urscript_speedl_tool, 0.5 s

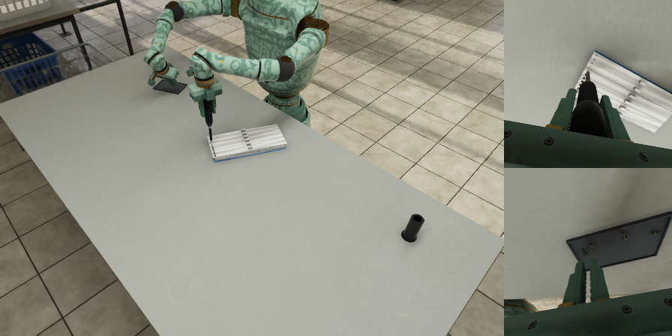R -395 916 1546, 22 87 45, -91 1 42, 8. L -175 781 1110, 0 100 0, 87 0 50, 34. Base. Camera 965, -1 70 72, 100 1 0

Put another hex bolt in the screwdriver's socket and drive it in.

speedl(in_tool([0.012, 0.015, 0.044, 0.05, -0.13, 0.10]), a=5) # right
rq_move(234) # right
speedl(in_tool([0.000, 0.000, 0.000, 0.00, 0.00, 0.00]), a=5) # left
rq_move(198) # left
set_base([0.000, 0.000, 0.000])
